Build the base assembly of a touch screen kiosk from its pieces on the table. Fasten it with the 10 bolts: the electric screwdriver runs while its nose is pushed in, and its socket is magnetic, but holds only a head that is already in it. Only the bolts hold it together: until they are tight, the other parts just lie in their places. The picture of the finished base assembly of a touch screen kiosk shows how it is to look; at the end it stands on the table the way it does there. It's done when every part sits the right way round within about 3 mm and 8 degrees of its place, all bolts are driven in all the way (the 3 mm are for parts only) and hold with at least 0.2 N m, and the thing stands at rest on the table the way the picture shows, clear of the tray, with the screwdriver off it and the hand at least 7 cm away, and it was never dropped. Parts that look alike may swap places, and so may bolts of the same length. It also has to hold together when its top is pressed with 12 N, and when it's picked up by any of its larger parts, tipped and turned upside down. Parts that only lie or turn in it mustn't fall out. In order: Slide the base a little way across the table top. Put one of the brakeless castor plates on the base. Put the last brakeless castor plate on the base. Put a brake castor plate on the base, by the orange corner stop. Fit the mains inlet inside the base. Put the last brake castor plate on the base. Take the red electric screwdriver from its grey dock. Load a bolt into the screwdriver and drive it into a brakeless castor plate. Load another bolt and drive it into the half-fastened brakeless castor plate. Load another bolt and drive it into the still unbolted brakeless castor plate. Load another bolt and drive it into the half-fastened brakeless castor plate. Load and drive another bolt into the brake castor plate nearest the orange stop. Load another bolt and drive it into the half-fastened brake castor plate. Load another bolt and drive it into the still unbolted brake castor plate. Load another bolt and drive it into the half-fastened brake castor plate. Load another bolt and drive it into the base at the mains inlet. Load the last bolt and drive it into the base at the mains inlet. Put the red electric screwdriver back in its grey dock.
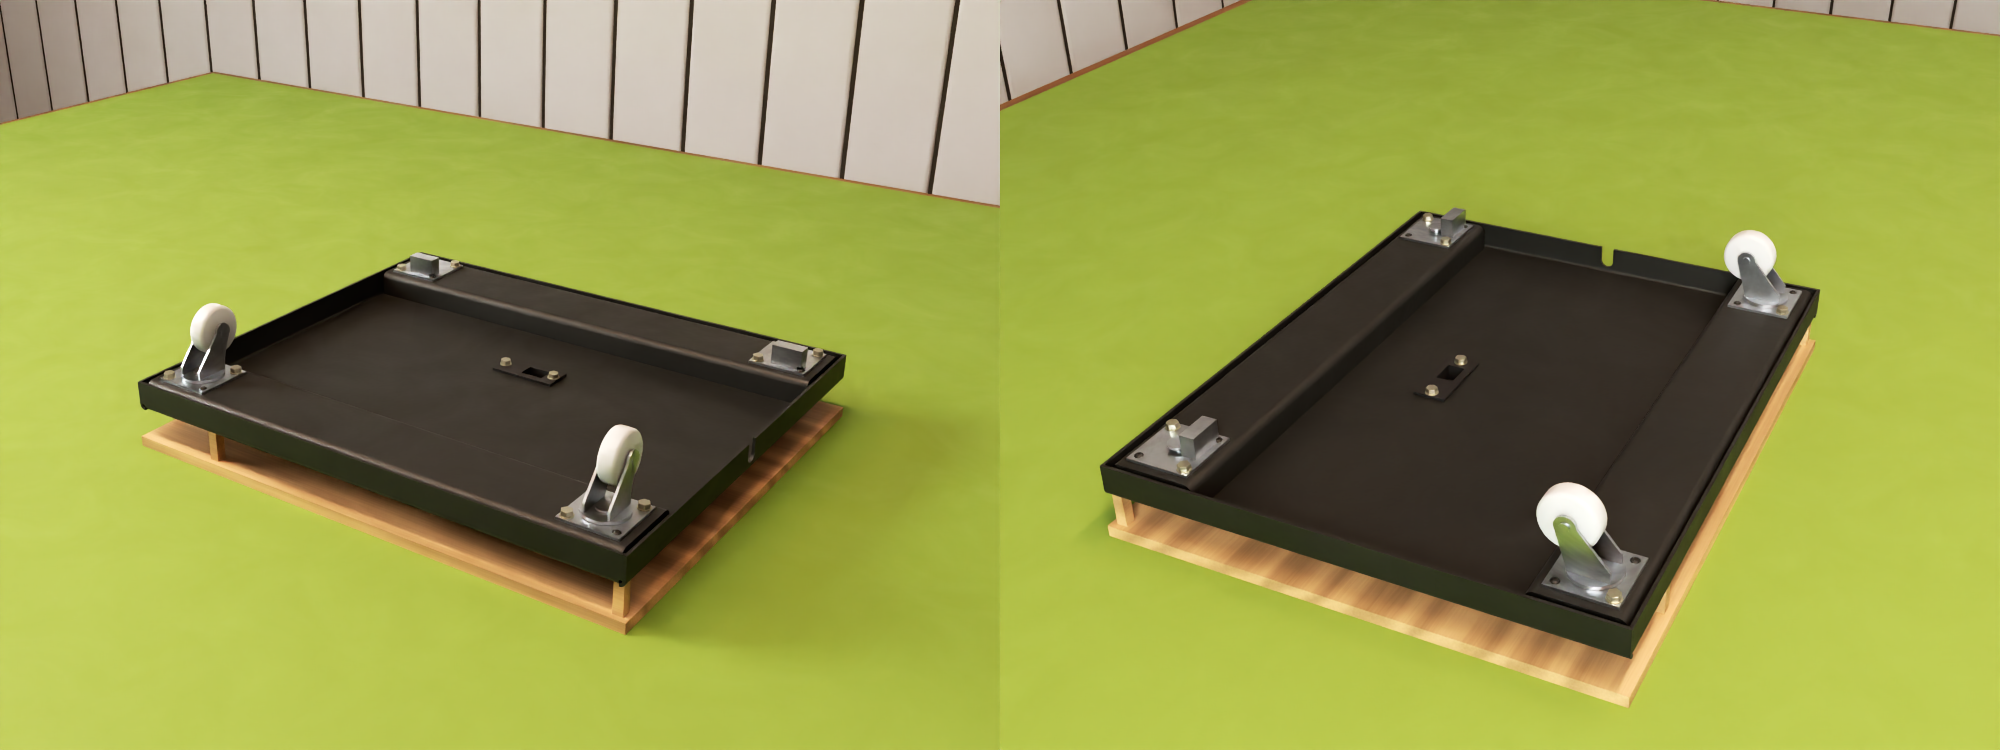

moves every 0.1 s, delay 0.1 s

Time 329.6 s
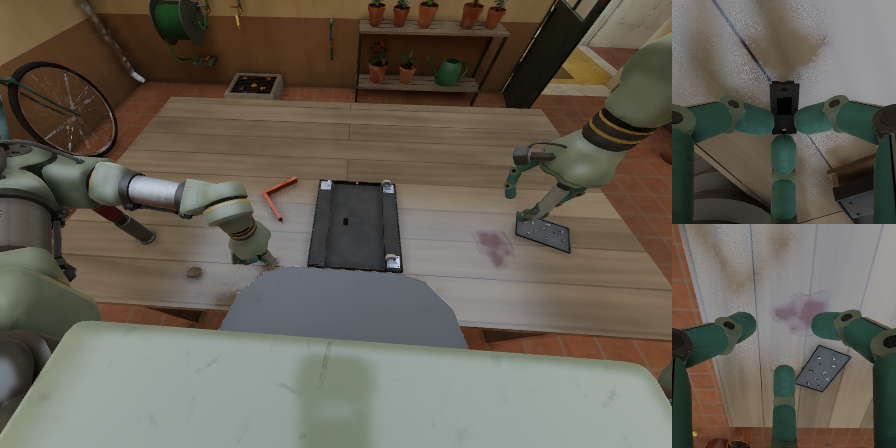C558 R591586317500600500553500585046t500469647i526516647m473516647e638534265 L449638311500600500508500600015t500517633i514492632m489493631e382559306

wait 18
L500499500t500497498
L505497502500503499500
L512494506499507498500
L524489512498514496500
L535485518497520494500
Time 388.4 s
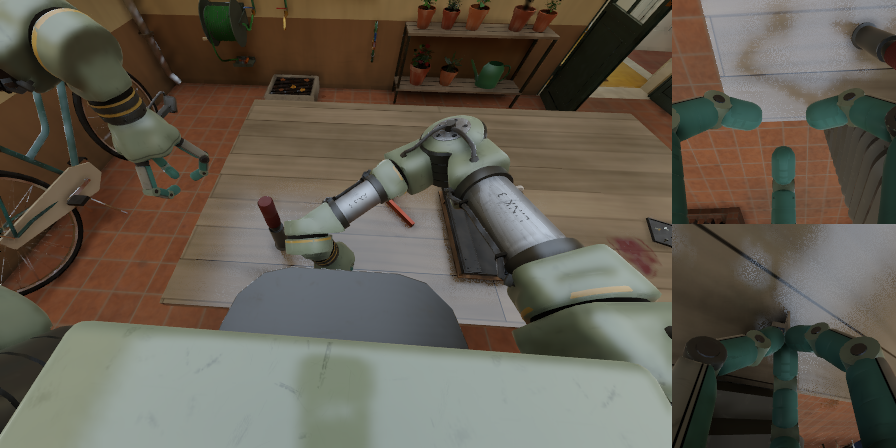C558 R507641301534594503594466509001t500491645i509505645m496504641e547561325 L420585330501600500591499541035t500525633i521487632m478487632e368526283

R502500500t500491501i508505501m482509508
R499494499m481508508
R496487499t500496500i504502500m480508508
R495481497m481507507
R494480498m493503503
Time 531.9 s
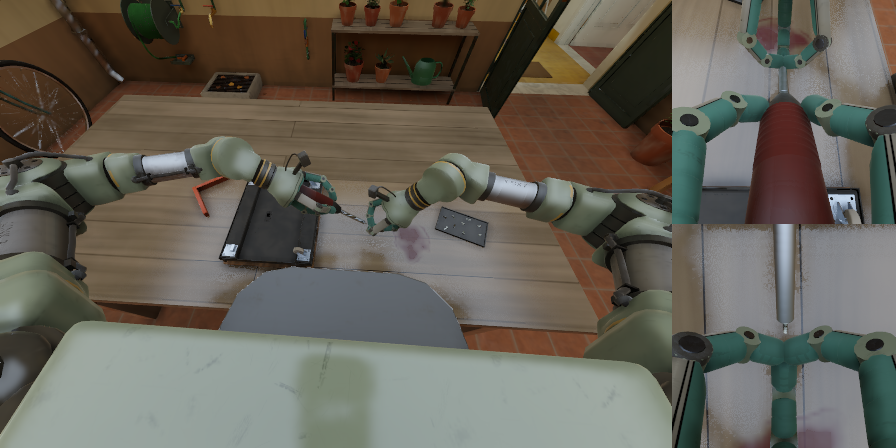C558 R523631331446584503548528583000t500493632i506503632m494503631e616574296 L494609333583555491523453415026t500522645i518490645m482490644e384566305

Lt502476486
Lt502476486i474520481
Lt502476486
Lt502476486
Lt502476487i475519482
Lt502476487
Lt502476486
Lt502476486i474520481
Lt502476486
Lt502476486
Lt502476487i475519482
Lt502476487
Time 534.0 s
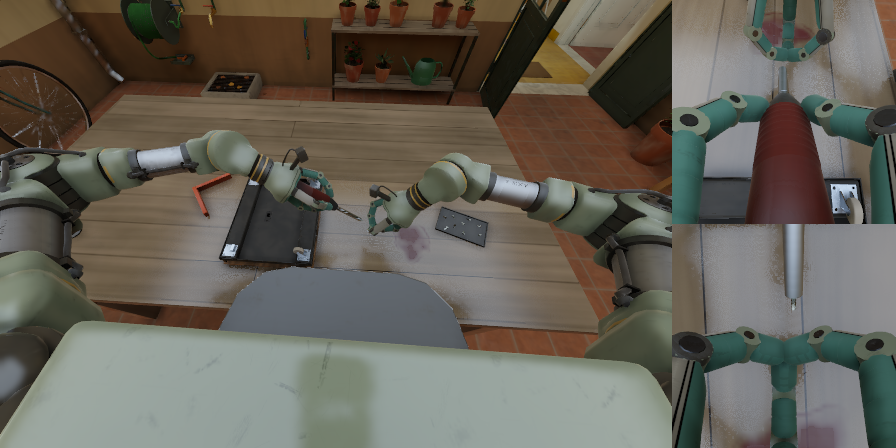C558 R525631331448585503554531579000t500493632i506503632m494504631e617573295 L491607337579561492526456414026t500522645i518490645m482490644e385561307

R547507506479533490500t500497501i502502501m498501501 L485487549507499532500t502476486
R552509507478537489500 L485486553508499534500t502476486
R553510507479539488500t500497500i503503500m497502501 L484487554508499535500t502476486
R552510507480540488500t500499500i502501500 L483489554508499535500t502476486
R551508508482541487500t500497500i503501500m497502500 L485494548507499531500t502476486
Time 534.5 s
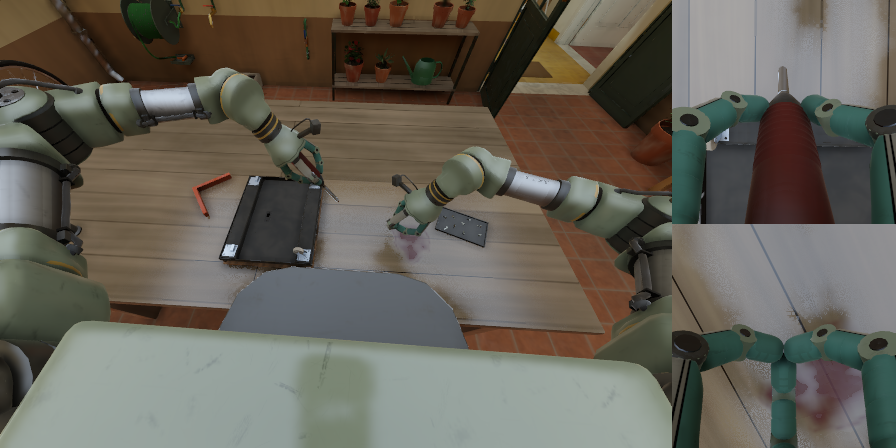C558 R543635334459591499584538539003t500490633i508505633m492504632e621570291 L484605356549587499540476411026t500522645i518490645m482490644e396544317

R551507508483541487500t500498500m498501500 L487499540505500526500t502476486
R552505507484542486500t500497500i502501500m498501500 L491503526503500518500t502476486
R553505506486542486500 L495504514502500510500t502476486
R554506506487542485500i501501500m499501500 L497503505t502476486
R554508507489542485500i501501500m499501500 L499501500t502476486
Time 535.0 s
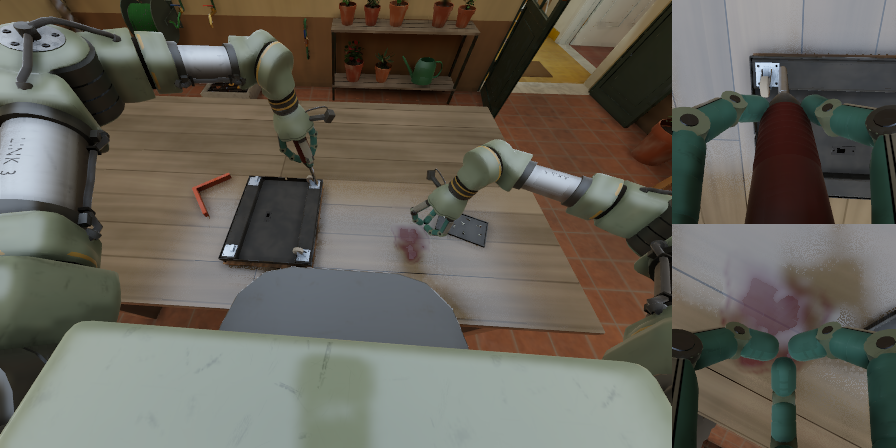C558 R567639337477597495593520470010t500486633i511506633m489506633e625567287 L478605371517598504545496411026t500522645i518490645m482490644e414534324

R553511508491542485500 Lt502476486
R551513508493540486500 Lt502476487
R542514506495533488500 Lt502476487
R530512504496524491500 L499498499t502476486i474519481
R517508502498514494500 Lt502476486
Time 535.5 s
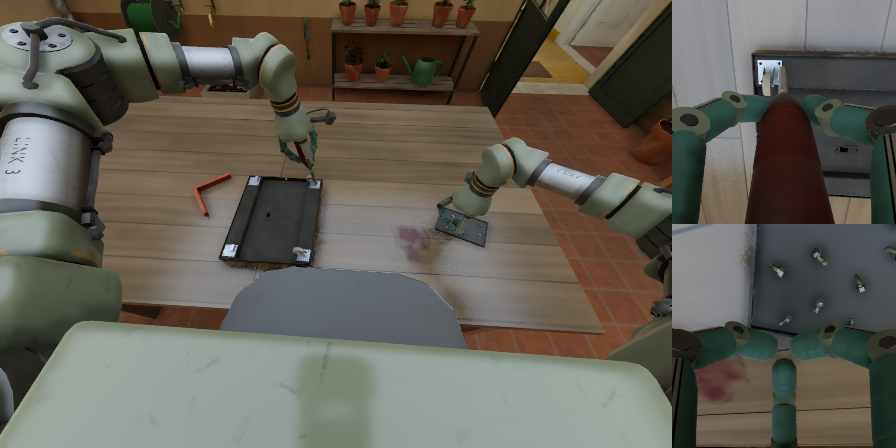C558 R588644341492599491564498423012t500486633i512507633m488507633e626567286 L478606372517599505545497411026t500522645i518490645m482490644e414534324

Lt502476487
Lt502476487
Lt502476487
Lt502476487
Lt502476487
Lt502476487
Lt502476487
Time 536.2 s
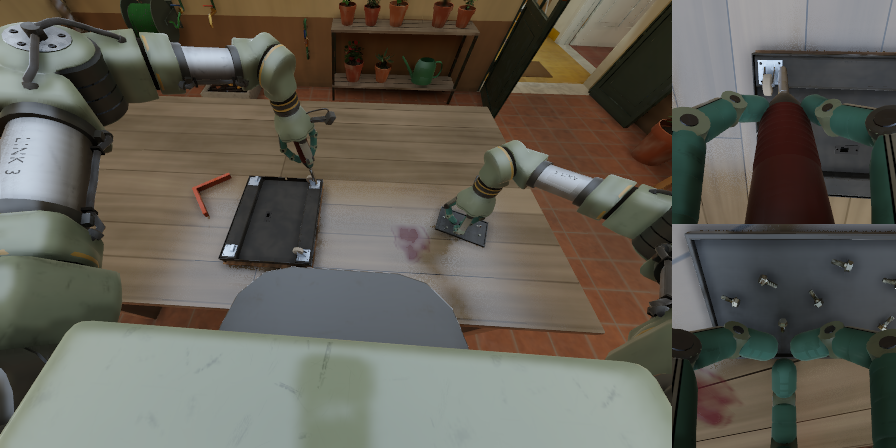C558 R591646341496599491557495418012t500486633i512507633m488507633e625568287 L478606372517598505545497411026t500522645i518490645m482490644e414534324

Lt502476487
Lt502476487
Lt502476487
Lt502476487
Lt502476487
Lt502476487
Lt502476487
Lt502476487
Lt502476487
Lt502476487
Lt502476487
Lt502476487
Lt502476487
Lt502476487
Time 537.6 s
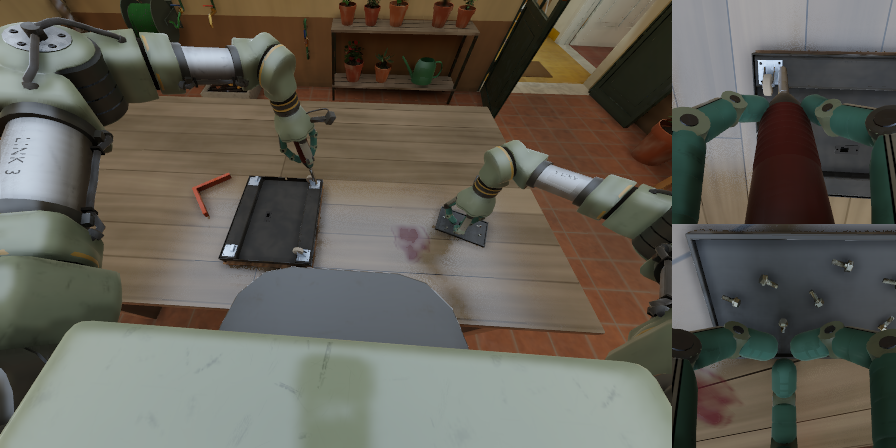C558 R591646341495599491557495418012t500486633i512507633m488507633e625568287 L478606372517598505545497411026t500522645i518490645m482490644e414534324

Lt502476487
Lt502476487
Lt502476487
Lt502476487
Lt502476487
Lt502476487
Lt502476487
Lt502476487
Lt502476487
Lt502476487
Lt502476487
L500500499t502476487
L501502500t502476487
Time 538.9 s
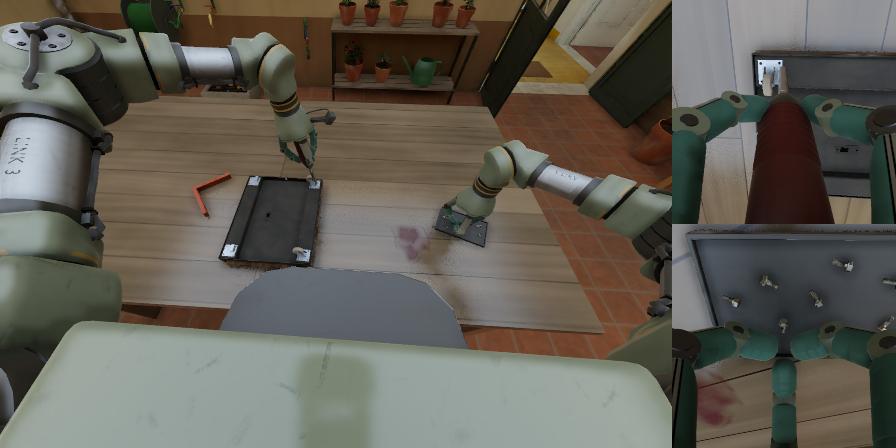C558 R591646341495599491557495418012t500486633i512507633m488507633e625568287 L478606372517598505545497411026t500522645i518490645m482490644e414534324

L501505502t502476487
L501507503501500500500t502476487
L500506503t502476487
L500504501t502476487
L500502500t502476487
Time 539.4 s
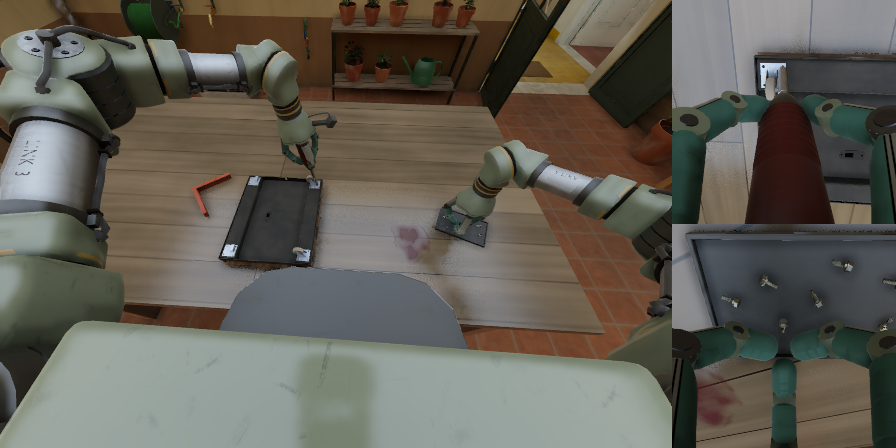C558 R591646341495599491557495418012t500486633i512507633m488507633e625568286 L478609373517598505545497411026t500522645i518490645m482490644e415536325

L500501499t502476487
L500500499t502476487
L500500499t502476487
Lt502476487
L499500498t502476487
Lt502476487
L498500498t502476487
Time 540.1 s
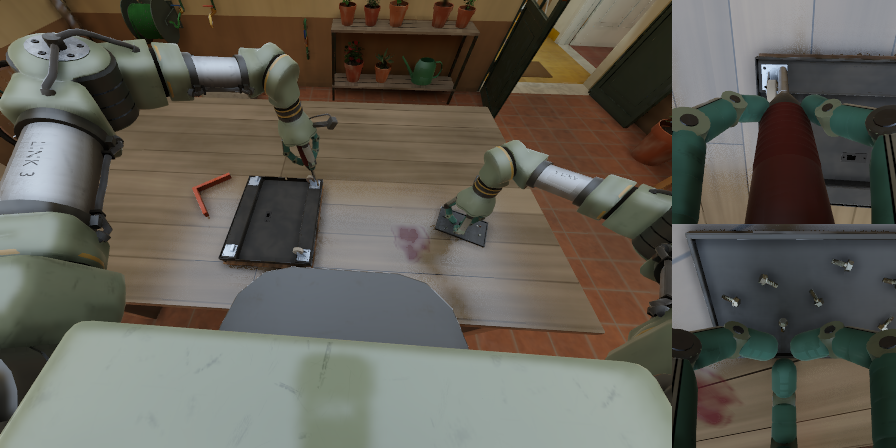C558 R591646341496599491557495418012t500486633i512507633m488507633e625568287 L479610373517598506545498411026t500522645i518490645m482490644e415536326

L498500498t502476486
L498500497t502476486
L498500497t502476487i474519482m522512486
Lt502476487i475519482
L500499499499500502500t502476487i475519483
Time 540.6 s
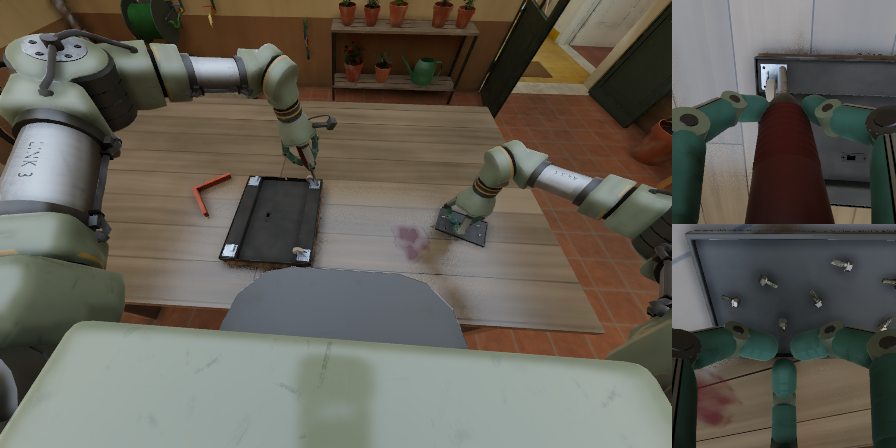C558 R591646341495599491557495418012t500486633i512507633m488507633e625568287 L478610373517598506545498411026t500522645i518490645m482490644e415537325

L503499500497500504500t502476486
L507499502496500507500t502476487i474519482
L510497504496500509500t502476487i473519481
L511497505495500510500t502476487
L511497505495500510500t502476487i474519481
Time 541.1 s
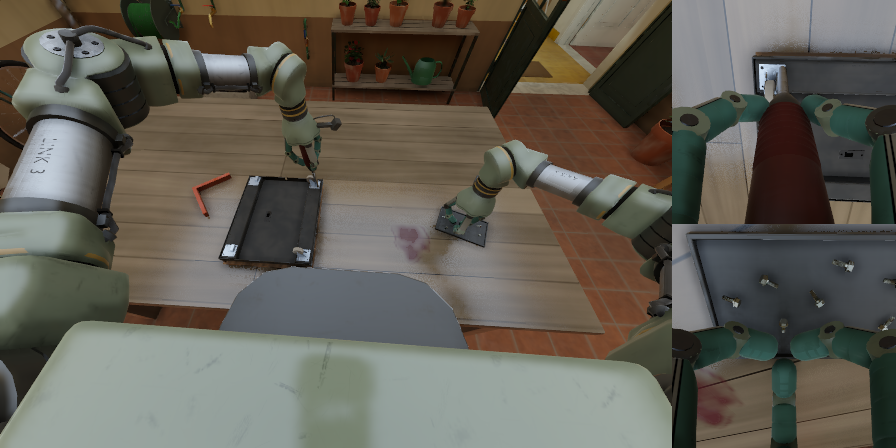C558 R591646341496599491557495418012t500486633i512507633m488507633e625568286 L481611374510600502545497411026t500522645i518490645m482490644e424535328

L509497504496500508500t502476487
L506497502t502476486
Lt502476487
R499498499 L500498499t502476487
Lt502476487
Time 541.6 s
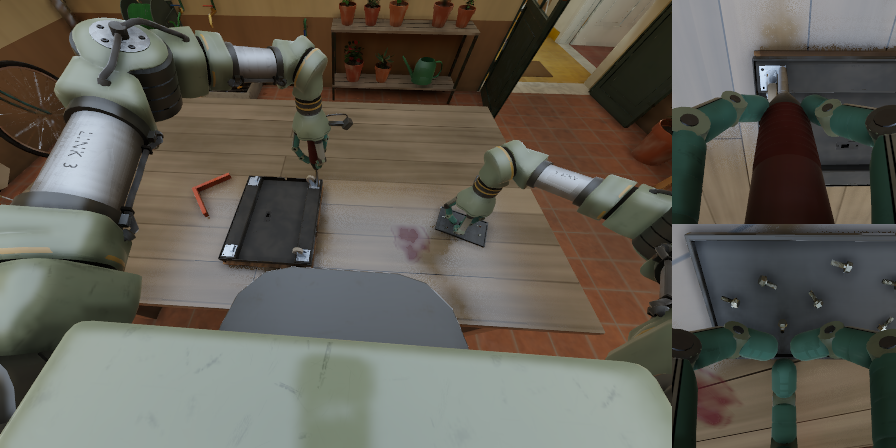C558 R591646341495599491557495418012t500486633i512507633m488507633e625568286 L483611375501600497545497411026t500522645i518490645m482490644e432534329

Lt502476487
Lt502476487
Lt502476487
Lt502476487i473519481
Lt502476487
Lt502476487i474519481
Lt502476487
Lt502476487
Lt502476487
Lt502476487
Lt502476487
Lt502476487
Lt502476487
Lt502476487
Lt502476487
Lt502476487
Lt502476487
Lt502476487
Lt502476487
Lt502476487m522513486
Lt502476487
Lt502476487
Lt502476487
